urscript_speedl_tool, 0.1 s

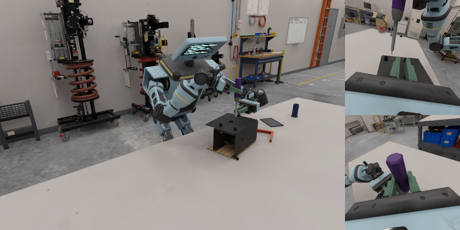R 325 270 1041, 93 38 -3, -4 0 -100, 27. L 346 402 1106, -81 14 -57, -57 0 82, 14. Base. Camera 624, -1 35 94, 100 4 0

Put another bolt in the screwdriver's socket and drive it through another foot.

speedl(in_tool([-0.073, 0.082, 0.020, 0.00, 0.00, 0.00]), a=5) # right
rq_move(255) # right
speedl(in_tool([0.000, 0.000, 0.000, 0.00, 0.00, 0.00]), a=5) # left
rq_move(223) # left
set_base([0.000, 0.000, 0.00])
